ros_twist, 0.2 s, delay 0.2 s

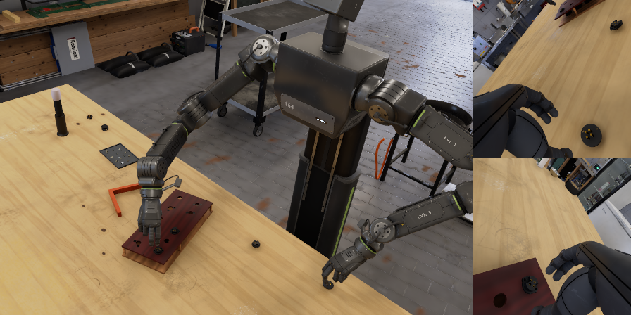R 578 -154 850, 3 0 -100, 65 76 2, 42, tips 12 12 105, 20 67 105, 5 67 105, -8 34 55, -18 33 50. L 293 295 828, 2 0 -100, -87 49 -2, 42, tips 13 -12 104, 20 -66 105, 5 -67 106, -9 -34 55, -18 -33 50. Base. Camera 1133 597 1787, -63 -53 -57, -68 73 8

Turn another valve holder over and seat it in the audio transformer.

right_twist: {linear: {x: 0.000, y: 0.000, z: 0.000}, angular: {x: 0.00, y: 0.00, z: 0.00}}
right_gripper: {position: 0.042}
right_thumb: {thumb_x: 0.000, thumb_y: 0.000, thumb_z: 0.000}
right_index: {index_x: 0.000, index_y: 0.000, index_z: 0.000}
right_middle: {middle_x: 0.000, middle_y: 0.000, middle_z: 0.000}
right_ring: {ring_x: 0.000, ring_y: 0.000, ring_z: 0.000}
right_little: {little_x: 0.000, little_y: 0.000, little_z: 0.000}
left_twist: {linear: {x: -0.004, y: -0.004, z: -0.001}, angular: {x: -0.01, y: -0.01, z: -0.04}}
left_gripper: {position: 0.042}
left_thumb: {thumb_x: 0.000, thumb_y: 0.000, thumb_z: 0.000}
left_index: {index_x: 0.000, index_y: 0.000, index_z: 0.000}
left_middle: {middle_x: 0.000, middle_y: 0.000, middle_z: 0.000}
left_ring: {ring_x: 0.000, ring_y: 0.000, ring_z: 0.000}
left_little: {little_x: 0.000, little_y: 0.000, little_z: 0.000}
cmd_vel: {linear: {x: 0.000, y: 0.000}, angular: {z: 0.00}}
